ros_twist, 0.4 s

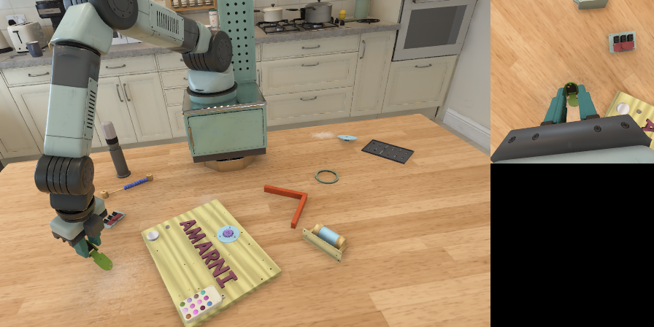R 429 -352 78, -17 -20 -96, -86 51 4, 25. Camera 945 -31 575, -84 8 -54, 13 99 -7

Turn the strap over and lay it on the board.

twist: {linear: {x: 0.005, y: 0.011, z: 0.023}, angular: {x: -0.63, y: 0.35, z: 0.02}}
gripper: {position: 0.020}
